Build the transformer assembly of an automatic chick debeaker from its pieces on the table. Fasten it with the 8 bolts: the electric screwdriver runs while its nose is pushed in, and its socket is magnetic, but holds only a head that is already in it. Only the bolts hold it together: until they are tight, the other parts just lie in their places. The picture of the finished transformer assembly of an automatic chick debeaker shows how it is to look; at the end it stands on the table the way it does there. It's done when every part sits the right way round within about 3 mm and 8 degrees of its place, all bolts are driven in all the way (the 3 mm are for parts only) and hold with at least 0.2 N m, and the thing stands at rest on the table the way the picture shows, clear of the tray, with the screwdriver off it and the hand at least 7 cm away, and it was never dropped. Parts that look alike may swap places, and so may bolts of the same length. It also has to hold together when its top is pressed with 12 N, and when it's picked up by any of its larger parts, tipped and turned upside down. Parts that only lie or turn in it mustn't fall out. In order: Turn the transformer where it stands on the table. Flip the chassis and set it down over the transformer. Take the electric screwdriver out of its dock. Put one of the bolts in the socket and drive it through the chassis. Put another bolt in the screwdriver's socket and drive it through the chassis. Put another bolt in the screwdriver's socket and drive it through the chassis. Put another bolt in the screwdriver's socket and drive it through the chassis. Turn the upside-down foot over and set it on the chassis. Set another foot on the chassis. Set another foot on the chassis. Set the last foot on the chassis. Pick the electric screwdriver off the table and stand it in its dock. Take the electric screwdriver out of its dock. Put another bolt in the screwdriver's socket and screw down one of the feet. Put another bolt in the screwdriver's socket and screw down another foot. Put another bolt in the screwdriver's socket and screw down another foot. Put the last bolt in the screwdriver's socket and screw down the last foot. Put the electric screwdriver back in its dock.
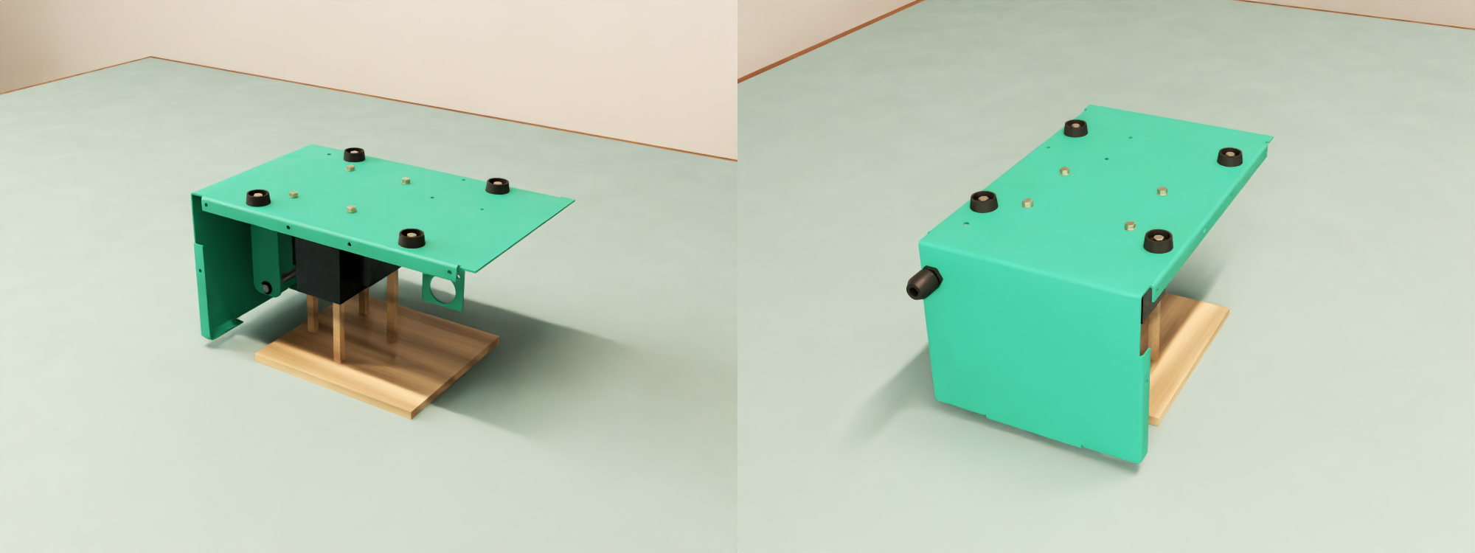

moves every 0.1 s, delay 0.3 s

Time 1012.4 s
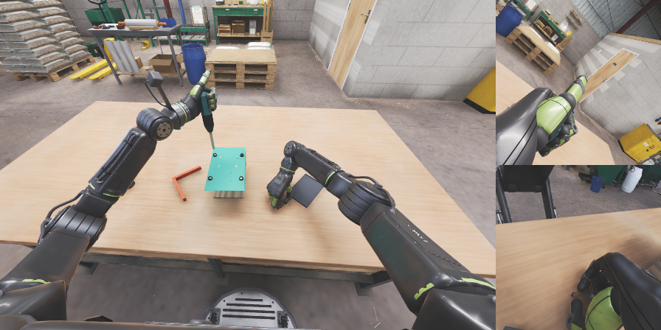C547 R535654337520594473420499440004t518533606i518561608m507543574r490540566l479539559e569590301 L483562380596507527527501404000t565404579i523467566m505468569r489470569l471455578e405596288 E502547

Rt499502500i500495500
Ri500496500
Rt499503500
Rt500503500
Rt500504501
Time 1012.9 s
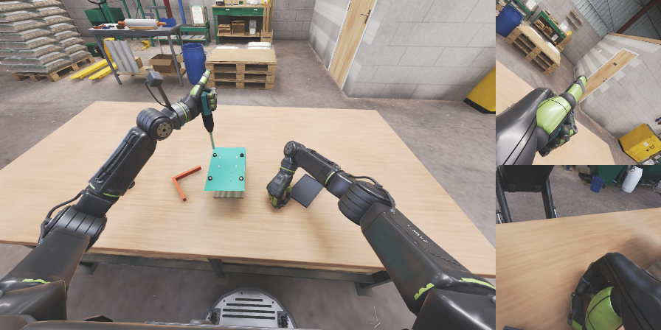C547 R535654336520594473420499440000t518537606i519553608m507543574r490540566l479539559e569590301 L483562380596507527527501404000t565404579i523467566m505468569r489470569l471455578e405596288 E502547

Rt500500499i500498499
Rt500502498i501496497m500500498r500500498l500501499
Ri501495497m500500497r500500497l500500497
Rt501503499m500500497
Rm500500497r500500497l501500497
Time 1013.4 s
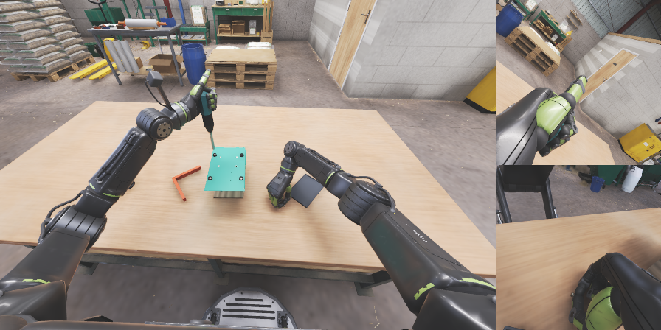C547 R535654337520594473420499440000t518539606i519552608m507543574r490540566l479539559e569590301 L483562380596507527527501404000t565404579i523467566m505468569r489470569l471455578e405596288 E502547

Rm500500497r500500497
Rm500500497l501501498
Rt500504498m500500497r500500497l500500498
Rm500500497l500501498e487516493
Rm500500497r500501497
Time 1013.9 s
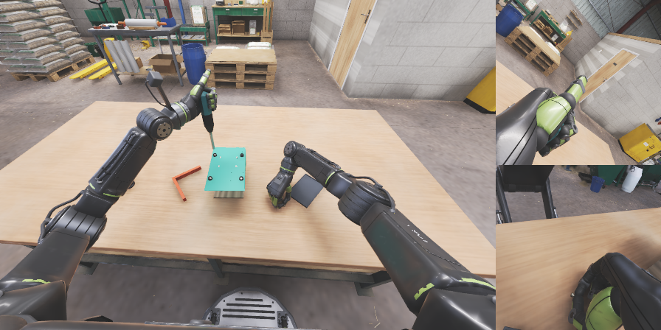C547 R535654336520594473420499440000t518539606i519551608m507543569r490540562l479539555e569590301 L483562380596507527527501404000t565404579i523467566m505468569r489470569l471455578e405596288 E502547

Rt500503499m500501498l500501499
R502498498i500497498r500501499l500501499
R502496498r500501500l500501500e503496502
R501494498t500502499m500500501
R501490499l500500501
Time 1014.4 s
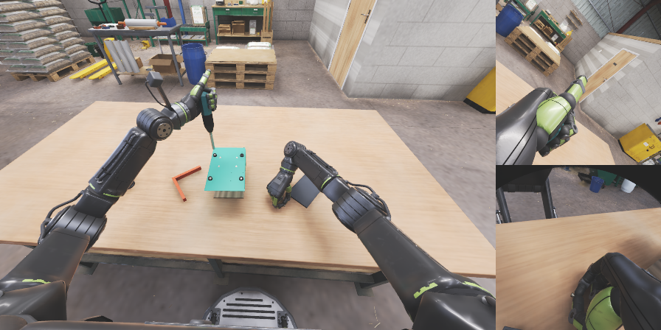C547 R535654336520594473420499440000t518538606i519551608m507544565r490541558l479540552e567594299 L483562380596507527527501404000t565404579i523467566m505468569r489470569l471455578e405596288 E502547

R501488498r500500501e505494502
R500487498m500500501
R500489499l500500501
R501491499
R501493499e503495502
